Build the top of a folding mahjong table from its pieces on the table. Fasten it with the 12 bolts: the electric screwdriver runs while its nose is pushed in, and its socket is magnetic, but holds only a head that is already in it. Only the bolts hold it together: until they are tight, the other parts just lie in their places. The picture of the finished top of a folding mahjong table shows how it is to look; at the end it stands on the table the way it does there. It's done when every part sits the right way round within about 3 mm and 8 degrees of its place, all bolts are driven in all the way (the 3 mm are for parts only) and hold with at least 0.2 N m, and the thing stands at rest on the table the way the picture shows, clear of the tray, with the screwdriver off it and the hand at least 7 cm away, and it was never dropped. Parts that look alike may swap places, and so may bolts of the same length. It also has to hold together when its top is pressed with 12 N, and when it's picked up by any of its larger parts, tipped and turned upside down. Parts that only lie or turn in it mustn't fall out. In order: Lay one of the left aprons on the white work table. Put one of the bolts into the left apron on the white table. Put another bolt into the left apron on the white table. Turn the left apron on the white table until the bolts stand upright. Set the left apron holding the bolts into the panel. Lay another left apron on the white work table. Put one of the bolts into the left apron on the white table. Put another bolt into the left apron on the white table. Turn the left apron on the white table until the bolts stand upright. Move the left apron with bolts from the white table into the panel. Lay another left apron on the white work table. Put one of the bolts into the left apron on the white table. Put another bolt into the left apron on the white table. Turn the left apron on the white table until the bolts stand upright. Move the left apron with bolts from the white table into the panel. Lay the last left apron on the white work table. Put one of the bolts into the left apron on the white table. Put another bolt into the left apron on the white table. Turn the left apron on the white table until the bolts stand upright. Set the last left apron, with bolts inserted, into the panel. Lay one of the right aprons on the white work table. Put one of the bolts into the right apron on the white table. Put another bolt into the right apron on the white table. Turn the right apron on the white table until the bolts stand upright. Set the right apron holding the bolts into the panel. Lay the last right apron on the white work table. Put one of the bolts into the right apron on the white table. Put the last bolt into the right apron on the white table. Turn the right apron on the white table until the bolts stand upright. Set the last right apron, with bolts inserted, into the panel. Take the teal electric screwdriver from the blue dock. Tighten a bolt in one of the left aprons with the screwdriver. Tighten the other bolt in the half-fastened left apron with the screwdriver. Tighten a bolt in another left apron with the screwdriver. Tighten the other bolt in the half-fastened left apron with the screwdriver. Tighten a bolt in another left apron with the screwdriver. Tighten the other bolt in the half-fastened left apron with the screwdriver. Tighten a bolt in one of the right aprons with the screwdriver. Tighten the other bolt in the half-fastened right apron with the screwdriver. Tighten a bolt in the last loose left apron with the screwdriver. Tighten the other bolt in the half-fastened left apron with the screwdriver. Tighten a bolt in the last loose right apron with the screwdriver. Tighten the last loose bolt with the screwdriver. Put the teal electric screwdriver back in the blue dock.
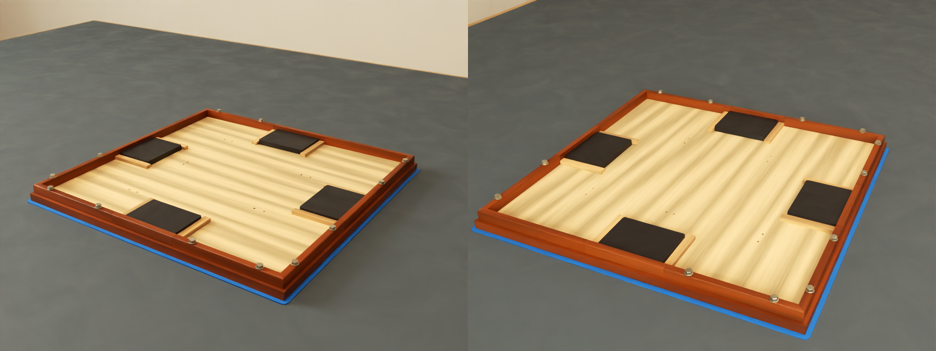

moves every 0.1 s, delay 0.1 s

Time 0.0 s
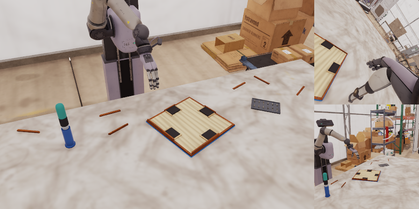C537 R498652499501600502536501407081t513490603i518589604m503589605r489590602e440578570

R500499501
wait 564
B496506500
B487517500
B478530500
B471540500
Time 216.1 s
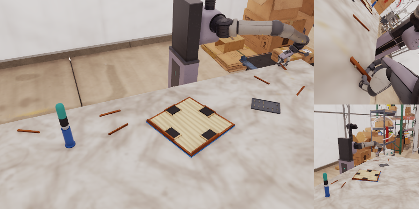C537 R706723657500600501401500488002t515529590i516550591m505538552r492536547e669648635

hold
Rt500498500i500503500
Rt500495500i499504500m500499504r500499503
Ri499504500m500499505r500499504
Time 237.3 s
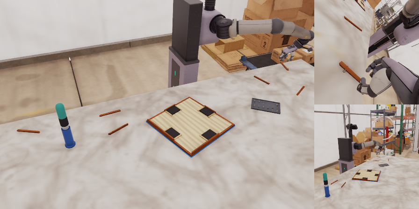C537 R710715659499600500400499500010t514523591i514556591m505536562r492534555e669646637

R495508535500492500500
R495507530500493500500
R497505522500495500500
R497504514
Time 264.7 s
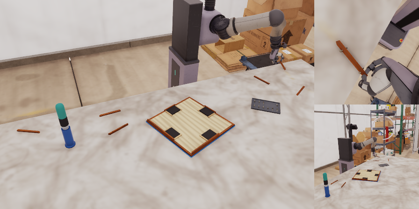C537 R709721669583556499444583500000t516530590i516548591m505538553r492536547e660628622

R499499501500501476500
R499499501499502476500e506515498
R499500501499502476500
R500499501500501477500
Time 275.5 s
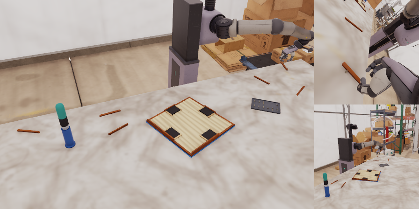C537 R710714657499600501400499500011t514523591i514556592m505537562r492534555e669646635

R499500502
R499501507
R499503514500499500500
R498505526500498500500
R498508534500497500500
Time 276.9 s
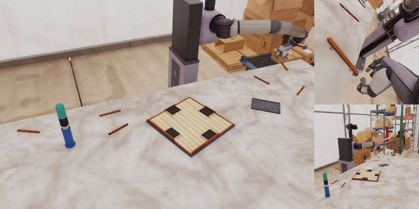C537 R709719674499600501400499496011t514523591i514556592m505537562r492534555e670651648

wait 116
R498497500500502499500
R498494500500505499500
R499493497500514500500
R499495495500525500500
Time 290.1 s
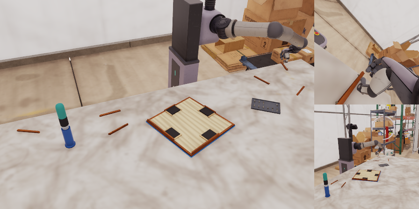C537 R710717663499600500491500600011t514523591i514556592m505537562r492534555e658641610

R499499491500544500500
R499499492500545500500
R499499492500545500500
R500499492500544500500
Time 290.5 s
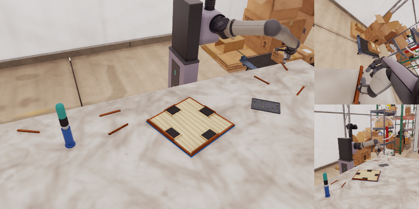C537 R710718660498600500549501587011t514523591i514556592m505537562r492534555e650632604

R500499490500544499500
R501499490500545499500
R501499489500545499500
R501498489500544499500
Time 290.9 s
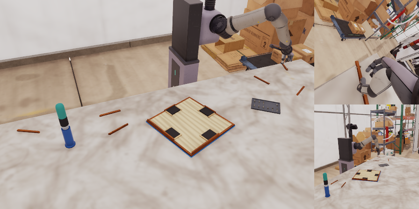C537 R710718656498600501587501549011t514523591i514556592m505537562r492534555e652615621

R500499490499540499500
R500499492499534500500
R499499495499526500500
R500499498500518500500
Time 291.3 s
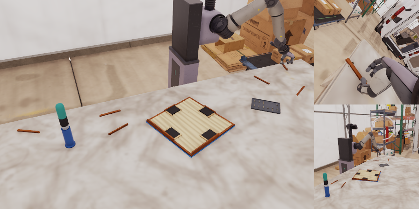C537 R711718652499600501600501508011t514523591i514556592m505537562r492534555e653608643

R499500499500510500500
hold
hold
hold
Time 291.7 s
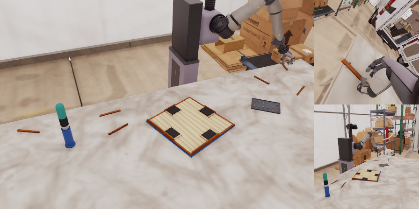C537 R711718652499600501600501499011t514523591i514556592m505537562r492534555e653608647

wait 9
R499501503
R498505506499498500500
R498509509499497500500
R498512507499497500500
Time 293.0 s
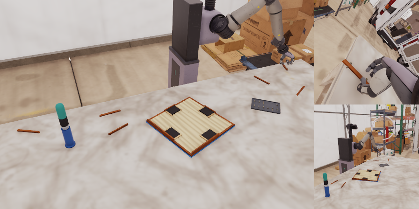C537 R710719653499600501600501500011t514523591i514556592m505537562r492534555e654609648

R499512505500498500500
R499509502
R499505502
R499502501
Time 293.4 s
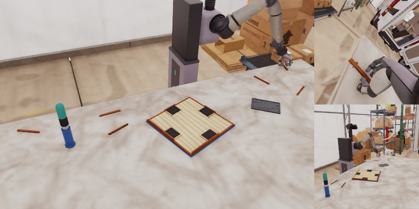C537 R710723654499600501600501503011t514523591i514556592m505537562r492534555e656612648

hold
hold
hold
Rt500499500
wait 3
R499501501
R499501501500500499500
hold
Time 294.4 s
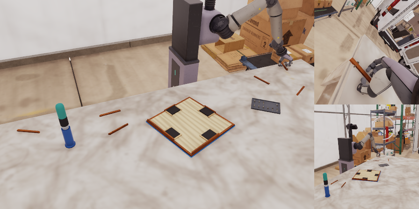C537 R710724655499600501600501503011t514523590i514556592m505537562r492534555e656612648

R500502500
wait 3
Rt501499502
hold
hold
Rt500499502
hold
R499502501
R499501501t500500502i500498500
Rt500500501
Rt500503499i500496498m500500499r500500499
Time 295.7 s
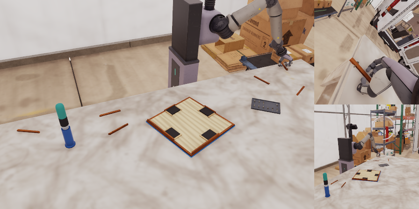C537 R710723655499600501600501503010t514524590i514555592m505537562r492534555e656612648

Rt501506498i501494497m500500497r500500497
Rt501507498
Ri501496499m500500497r500500498
R500500501m500500497r500500498
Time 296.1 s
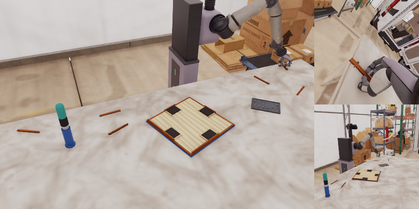C537 R710724654499600501600501503003t515528589i515550589m506537560r492534553e656612648

R500500501t500503500i500498500r500500498
R500501501i500497500m500500497r500500498
Rr500500498
Rt500501500i500498500m500500498r500500498
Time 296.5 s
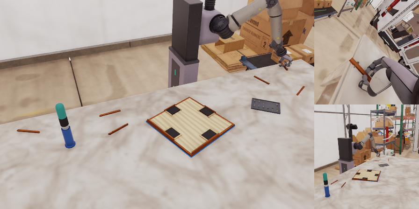C537 R710724655500600501600500503001t515530589i515549590m506537556r492534550e657612648

Ri500499500r500501499
R499502500
Rt500503499i500497499m500500501
R499501500t501504499i501496499m500501500r500501499
Ri501496498m500501499
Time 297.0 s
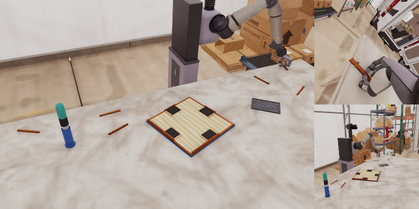C537 R710724655500600501600500503000t515530589i515549590m506537555r492535549e657613648

R499502500t501505499i501495498
Rt500505499m500500498r500501499
hold
hold
hold
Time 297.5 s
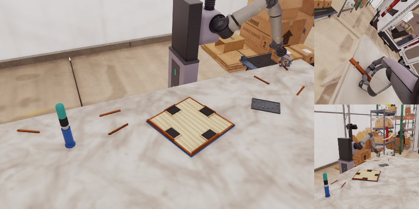C537 R710724655500600501600500503000t515530589i516549590m506538553r492536547e657613648

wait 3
R499501500
R499500500
R499497500
R499494500
R498491500500498500500
R495490501500496500500t501505498i501494497
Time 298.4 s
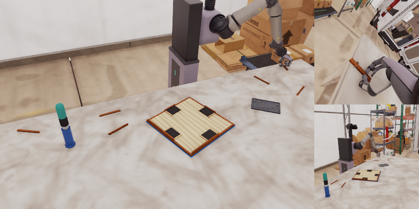C537 R710723654499600501600500503000t515531590i516549591m506538553r492536547e656611648

R492492501500494500500
R491497501500494500500
R493502501500495500500
R495505501
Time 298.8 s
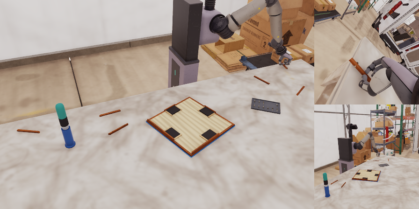C537 R708721654499600501600500508000t515531590i516548591m506538553r492536547e654610645

R498505501
R499504501
hold
hold
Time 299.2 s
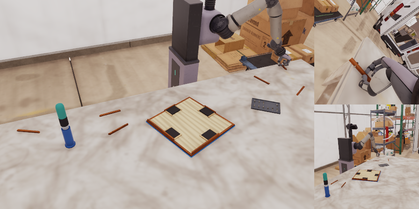C537 R707723655499600501599501511000t515531590i516548591m506538553r492536547e655611644

Rt500503499i500497499
Rt500501500i500499500
Rt500499500i500501500
Rt500497500i500502500
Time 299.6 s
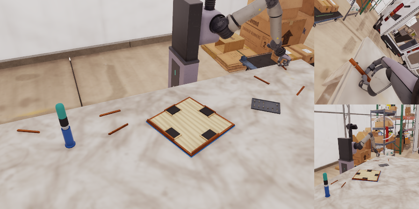C537 R707723655499600501599501511000t515530590i515549591m506538553r492536547e655611644

hold
hold
Ri500501500m500499503r500499502
Ri500502500m500500505r500499504
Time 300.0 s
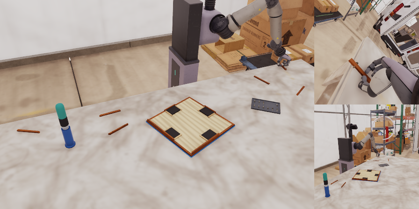C537 R707723655499600501599501511004t515528590i515550591m506538553r492536547e655611644

Rt499496500i499505500m500500506r500499504
Rm500500505r500499505
Rm500500504r500499504
Rt500498501m500499503r500499503
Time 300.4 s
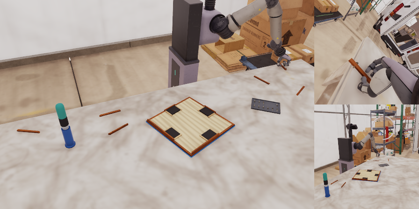C537 R707723655499600501599501511008t514525590i515554591m506537559r492535552e655611644

R499497501r500499502
R499493501500499500500
R499490501500495500500m500500501
R499489503500486500500
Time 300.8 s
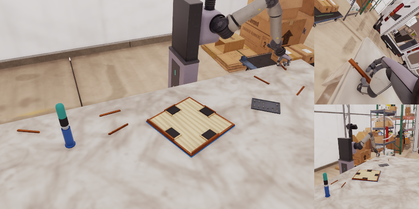C537 R707722655499600501599501512010t514523591i514555591m506536562r492534555e654610643

R499491504500477500500
R499494506500469500500
R499497507500464500500
R499499508500462500500
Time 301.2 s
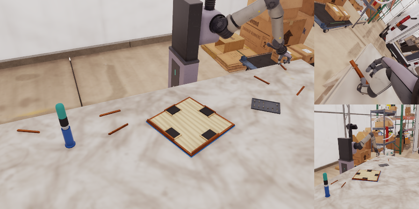C537 R707720656499600501594501534010t514523591i514556591m506536562r492534555e653610632

R498499508500461500500
R499499507500462499500
R499499507500462499500
R499499506500462500500
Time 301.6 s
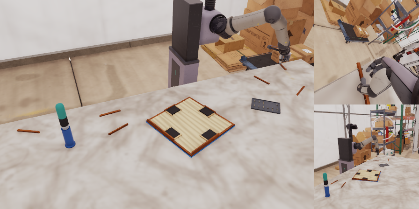C537 R707719659499600500565500576010t514523591i514556591m506536562r492534555e649628605

R499498505501462500500
R499498505501462500500
R499499507501461500500
R498499508500461500500
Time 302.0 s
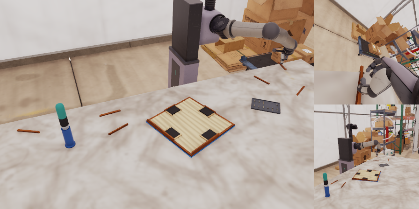C537 R707719661499600501524500597010t514523591i514556591m506536562r492534555e651641601

R498499509500461500500
R498499509500461500500
R499499509501461500500
R499499509500461500500
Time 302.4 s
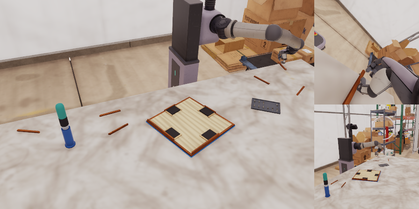C537 R706719664499600500483499599010t514523591i514556591m506536562r492534555e656643607

R499499508500462500500
R498500508500462500500
R498500508500462500500
R498500508500461500500
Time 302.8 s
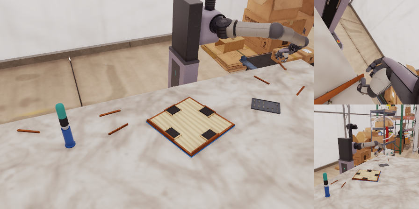C537 R706719667499600501441499581010t514523591i514556591m506536562r492534555e663645618

R499499508500461500500
R499499508500461500500
R499499507499462500500
R498499507499463500500
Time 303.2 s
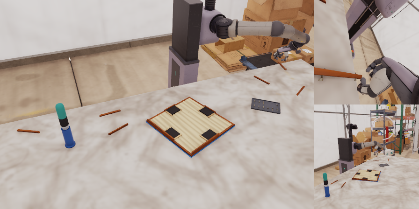C537 R706719669499600501411498545010t514523591i514556591m506536562r492534555e668647630

R498499507500465500500
R498499506500470500500
R498499505500476500500
R499499503499483499500
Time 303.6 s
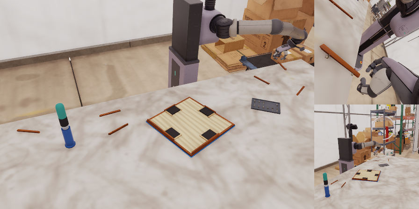C537 R705719672498600501400498504010t514523591i514556591m506536562r492534555e670648640

R499499502500490499500
hold
hold
hold
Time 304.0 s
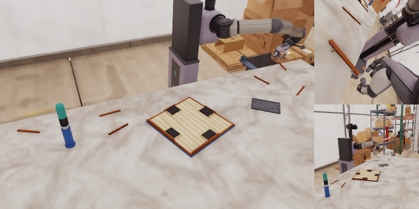C537 R705719672499600501401499488010t514523591i514556591m506536562r492534555e670648643

hold
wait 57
R500502496500501500500
R501505492500503500500
R502509490
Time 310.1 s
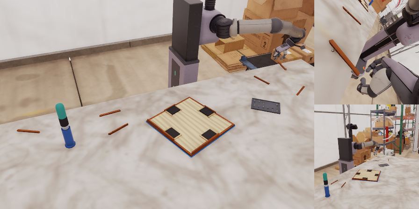C537 R705720671499600501401499490010t514523591i514556591m506536562r492534555e670648642

R502511491500503500500
R501510494
R500508497
R499505500
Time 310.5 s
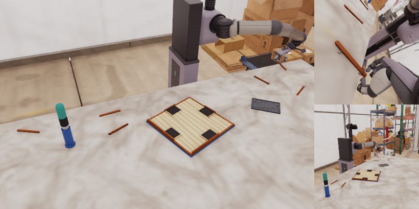C537 R706723669499600501400499492010t514523591i514556591m506536562r492534555e670651642

R499503501
R499502501
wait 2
Rt500503501i500497501
Rt500502500i500498500
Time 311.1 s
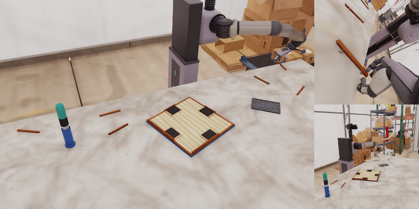C537 R706724669499600501400499492010t514523590i514555591m506536562r492534555e670651642

Rt501505499i501495498m500500498r500501498
Rt501509497i502492496m500500497r500500497
Rt501509497
Rt501507498i501495498m500500497r500500498
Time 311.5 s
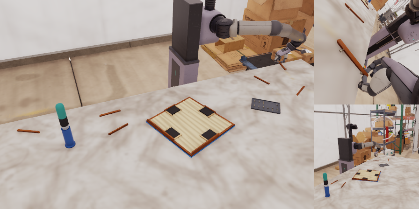C537 R706724669499600501400499492001t515529588i516549589m506536560r492534553e670651642

Ri500495498m500500497r500500498
Rt500506498i500494498r500500498
Rt500507498i501493497m500500497r500500498
Ri501492497r500500498
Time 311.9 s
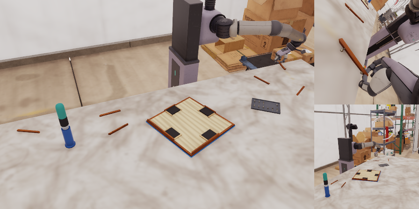C537 R706724669499600501400499492000t515530589i515550590m506536557r492534550e670651642

Rm500500497r500500498
Rt501508497r500501498
Ri502491496m500501498
hold
